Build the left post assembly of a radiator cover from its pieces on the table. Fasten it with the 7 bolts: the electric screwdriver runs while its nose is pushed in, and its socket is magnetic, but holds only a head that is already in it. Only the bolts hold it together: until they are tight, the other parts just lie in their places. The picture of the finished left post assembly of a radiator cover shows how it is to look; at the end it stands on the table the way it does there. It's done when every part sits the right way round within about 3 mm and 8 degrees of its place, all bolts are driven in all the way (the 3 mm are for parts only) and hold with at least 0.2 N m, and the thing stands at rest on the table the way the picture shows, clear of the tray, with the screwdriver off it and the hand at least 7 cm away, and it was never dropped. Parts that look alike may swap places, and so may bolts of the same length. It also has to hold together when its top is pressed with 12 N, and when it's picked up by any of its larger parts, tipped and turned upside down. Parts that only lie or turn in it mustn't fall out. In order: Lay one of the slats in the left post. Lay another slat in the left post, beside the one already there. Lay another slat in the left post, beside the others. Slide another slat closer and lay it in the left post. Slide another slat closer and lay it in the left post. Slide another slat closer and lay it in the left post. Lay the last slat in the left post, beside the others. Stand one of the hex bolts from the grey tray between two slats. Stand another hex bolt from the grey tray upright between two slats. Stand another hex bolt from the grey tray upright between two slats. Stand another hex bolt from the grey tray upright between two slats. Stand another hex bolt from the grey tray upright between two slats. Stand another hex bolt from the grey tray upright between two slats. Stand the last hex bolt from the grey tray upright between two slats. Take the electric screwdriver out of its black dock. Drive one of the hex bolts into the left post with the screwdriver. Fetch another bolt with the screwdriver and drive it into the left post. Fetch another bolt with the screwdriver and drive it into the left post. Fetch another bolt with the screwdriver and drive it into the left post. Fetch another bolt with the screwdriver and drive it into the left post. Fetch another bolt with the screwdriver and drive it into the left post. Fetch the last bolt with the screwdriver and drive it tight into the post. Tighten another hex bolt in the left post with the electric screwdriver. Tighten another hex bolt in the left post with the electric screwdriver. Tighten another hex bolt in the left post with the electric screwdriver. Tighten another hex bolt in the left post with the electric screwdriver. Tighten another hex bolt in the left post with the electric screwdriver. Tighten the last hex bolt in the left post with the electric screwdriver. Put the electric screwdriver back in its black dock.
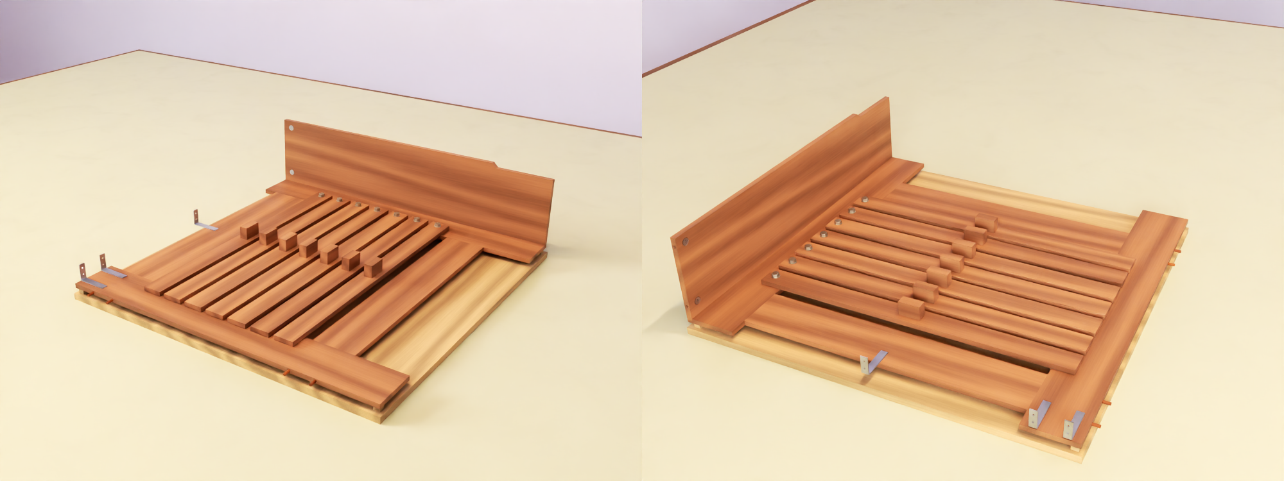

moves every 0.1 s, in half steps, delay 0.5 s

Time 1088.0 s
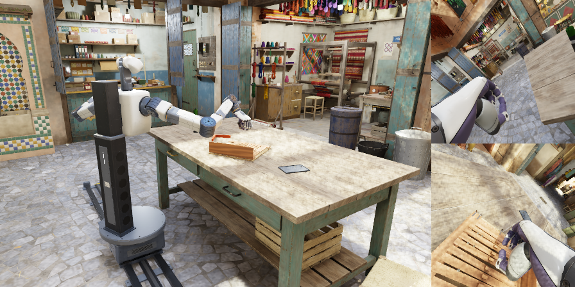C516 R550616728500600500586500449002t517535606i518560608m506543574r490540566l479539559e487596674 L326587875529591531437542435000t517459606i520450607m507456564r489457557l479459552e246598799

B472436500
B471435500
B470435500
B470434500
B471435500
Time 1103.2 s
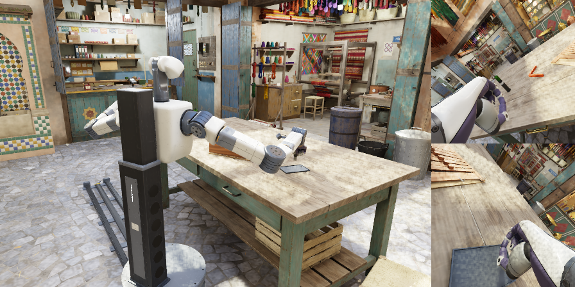C516 R612637646504599511536489593000t518539606i519552608m506543570r490541562l479540557e559603549 L400587756529591531437542435000t517459606i520450607m507456564r489457557l479459552e321598678

R500464500
R500482500
hold
hold
hold
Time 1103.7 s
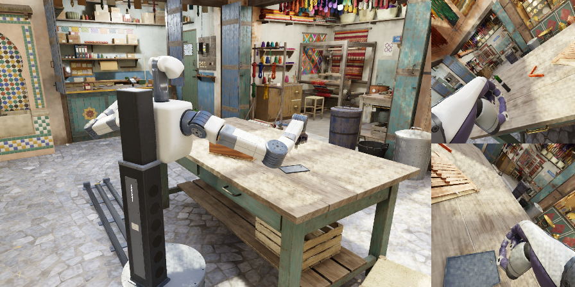C516 R612620646504599511536488593000t518539606i519552608m506543570r490541562l479540557e561597551 L400587756529591531437542435000t517459606i520450607m507456564r489457557l479459552e321598678

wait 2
B500501503
B502505512
B505511525
Rt499501499 B508517539
R496498504 B511522552
B514525562
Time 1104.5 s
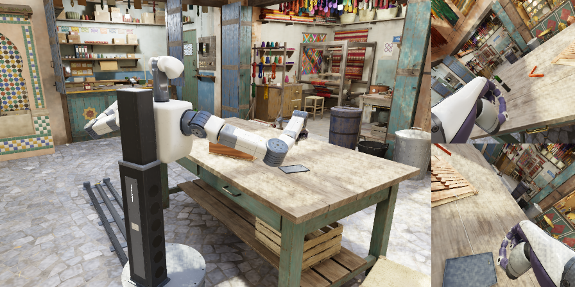C516 R612617646504599511536489593000t518539606i519552608m506543570r490541562l479540557e562596551 L400587756529591531437542435000t517459606i520450607m507456564r489457557l479459552e321598678

Rt500501500 B516528568
B519529573
B521528574
Ri500498499 B522526572
B521522566
